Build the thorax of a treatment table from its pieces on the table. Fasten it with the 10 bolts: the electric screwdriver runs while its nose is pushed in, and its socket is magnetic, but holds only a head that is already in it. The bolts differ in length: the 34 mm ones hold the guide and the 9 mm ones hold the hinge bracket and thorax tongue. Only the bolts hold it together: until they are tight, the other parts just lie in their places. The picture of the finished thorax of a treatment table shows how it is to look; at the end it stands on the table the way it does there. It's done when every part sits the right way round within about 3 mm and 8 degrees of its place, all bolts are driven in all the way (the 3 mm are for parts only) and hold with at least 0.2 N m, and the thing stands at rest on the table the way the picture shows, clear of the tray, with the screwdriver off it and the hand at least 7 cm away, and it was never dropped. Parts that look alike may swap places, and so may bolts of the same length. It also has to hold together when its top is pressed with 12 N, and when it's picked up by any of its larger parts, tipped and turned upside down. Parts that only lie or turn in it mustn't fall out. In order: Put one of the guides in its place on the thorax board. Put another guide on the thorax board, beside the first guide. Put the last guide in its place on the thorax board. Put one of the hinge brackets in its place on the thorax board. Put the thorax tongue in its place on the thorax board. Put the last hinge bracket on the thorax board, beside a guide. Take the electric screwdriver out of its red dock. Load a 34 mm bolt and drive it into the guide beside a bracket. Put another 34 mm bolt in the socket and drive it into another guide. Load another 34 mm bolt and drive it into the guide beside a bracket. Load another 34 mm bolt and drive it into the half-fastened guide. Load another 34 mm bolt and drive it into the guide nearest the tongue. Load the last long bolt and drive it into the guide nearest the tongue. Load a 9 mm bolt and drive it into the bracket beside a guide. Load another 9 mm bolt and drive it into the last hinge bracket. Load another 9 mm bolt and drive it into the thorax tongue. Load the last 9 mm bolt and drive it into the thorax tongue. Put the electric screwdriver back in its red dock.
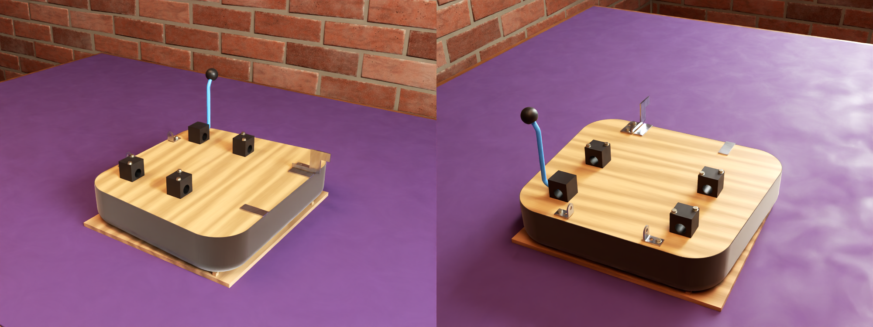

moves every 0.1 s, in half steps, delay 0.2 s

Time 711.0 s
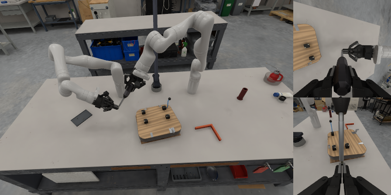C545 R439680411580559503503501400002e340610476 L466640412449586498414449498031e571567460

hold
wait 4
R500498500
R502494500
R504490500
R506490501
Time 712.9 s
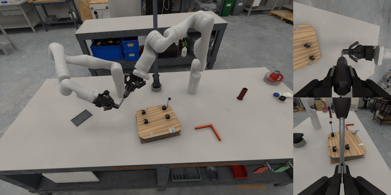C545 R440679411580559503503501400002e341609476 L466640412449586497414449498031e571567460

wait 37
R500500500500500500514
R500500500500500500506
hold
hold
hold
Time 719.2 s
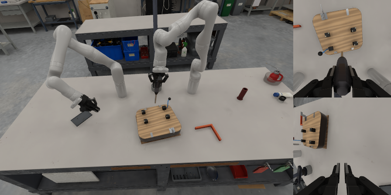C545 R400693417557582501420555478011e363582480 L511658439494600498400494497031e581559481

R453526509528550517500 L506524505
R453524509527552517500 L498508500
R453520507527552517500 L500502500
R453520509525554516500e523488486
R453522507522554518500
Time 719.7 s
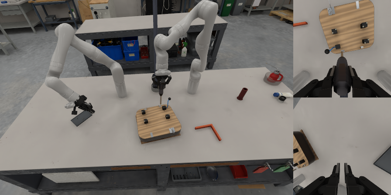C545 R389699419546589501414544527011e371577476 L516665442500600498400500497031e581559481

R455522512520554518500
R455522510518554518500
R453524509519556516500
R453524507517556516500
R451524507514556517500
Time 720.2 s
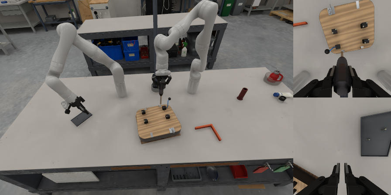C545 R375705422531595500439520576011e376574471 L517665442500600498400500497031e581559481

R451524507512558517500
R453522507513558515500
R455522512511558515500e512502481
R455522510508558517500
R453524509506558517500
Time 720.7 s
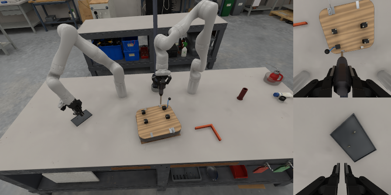C545 R363712424519598500485503599011e380574465 L517665442500600498400500497031e581559481

R455524508504556517500
R457524510505552515500
R465524507503544512500
R472524503501534510500
R484524500499520506500
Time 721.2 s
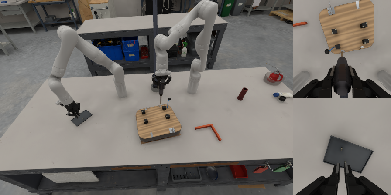C545 R351718427505600500537498593011e383575458 L517665442500600498400500497031e581559481

R494522497500508504500
R500514500
hold
R500498500500500500500
hold
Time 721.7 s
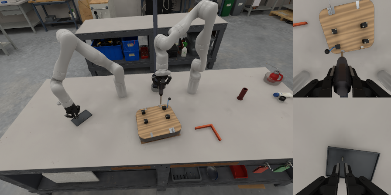C545 R347724427500600500552500585011e382578453 L517665442500600498400500497031e581559481

hold
hold
hold
hold
hold
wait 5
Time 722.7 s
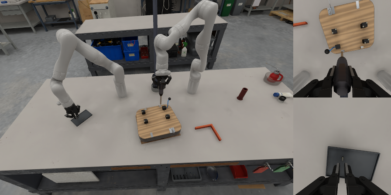C545 R347723427500600500552500585011e382578453 L517665442500600498400500497031e581559481

hold
hold
hold
hold
hold
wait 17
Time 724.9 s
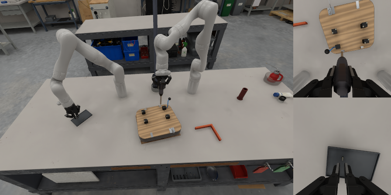C545 R347723427500600500552500585011e382578453 L517665442500600498400500497031e581559481

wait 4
R500504500 L500502500
R500512500 L500510500
R502518500 L500516502
R502518502 L500516502
R502516502 L500512502
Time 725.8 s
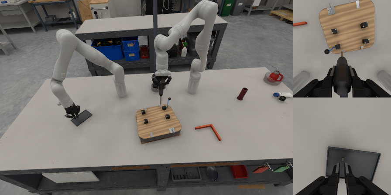C545 R347724427500600500552500585011e381579453 L517666442500600498400500497031e581559481

R500514502
R500510500
hold
hold
R500500500500500500497
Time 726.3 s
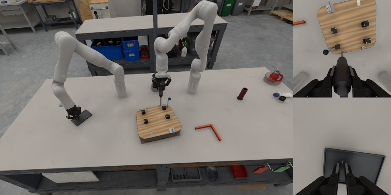C545 R347728427500600500552500585011e379581451 L516669442500600499400500497031e580559480

hold
hold
hold
hold
hold
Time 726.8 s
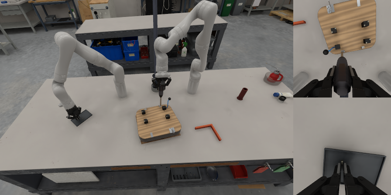C545 R347728427500600500552500585006e379581451 L516669442500600498400500497031e580559480

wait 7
R498500500 L502498498
R496502502
R496506502
R498506502
R498504500
R498504500500500500495
hold
hold
hold
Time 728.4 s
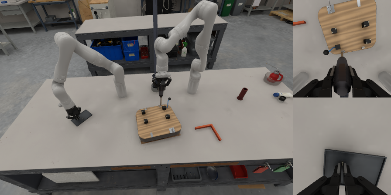C545 R347729427500600500552500585005e379581451 L517669442500600498400500497031e580559480

hold
hold
hold
L502498500
hold
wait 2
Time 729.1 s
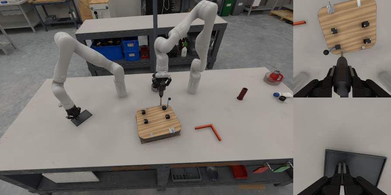C545 R346729427500600500552500585002e379581451 L517669442500600498400500497031e580559480

hold
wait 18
L498498500
hold
hold
hold
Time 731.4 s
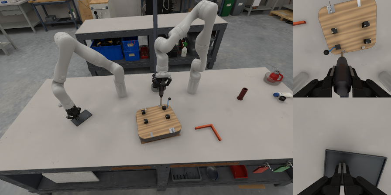C545 R346729427500600500552500585002e378581451 L517669442500600498400500497031e580559480

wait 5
L500502500
L500508502
hold
L500502502
hold
hold
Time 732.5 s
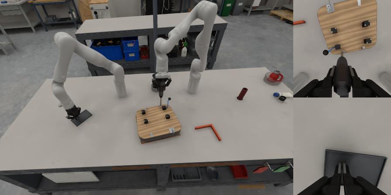C545 R346729427500600500552500585002e378581451 L517670442500600499400500497031e580559480

hold
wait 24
R502502502 L500498498
R502498502 L500500498
R502492502 L500504498
R500484500 L500510498
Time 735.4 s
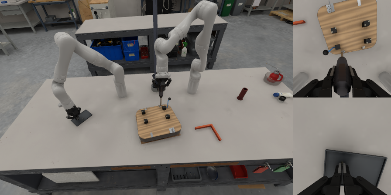C545 R346729427500600500552500585002e378581451 L517670442500600498400500497031e580559480

R500474500 L502512500
R504460500500494498500e516478524 L502514500
R514440499500482496500
R526426499501470492500 L502510502
R541418496499456488500
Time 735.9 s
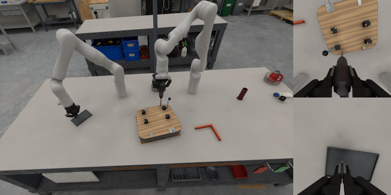C545 R347722428501600500550500587002e381578454 L517672442499600499400499497031e579559480

R547416495497444486500
R551414491496440483500 L502510502
R551416491494440483500
R551422489492440483500
R552432487492440483500
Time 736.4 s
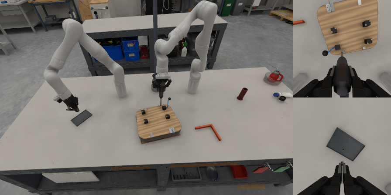C545 R357702426510600500512499599002e389569467 L517672442499600498400499497031e579559480

R552444485490440481500e496496524 L502510502
R550454485488442481500
R550464487486442483500
R549474489484442482500 L504510500
R549486489482442482500
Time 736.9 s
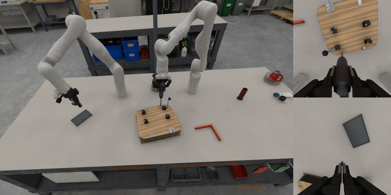C545 R371684423525597500455511588002e392565475 L517672442499600498400499497031e579559480

R549498491482444482500
R549502491479444484500 L502510502
R547500493477446484500e471512509
R549500491475446484500
R551500489475446484500
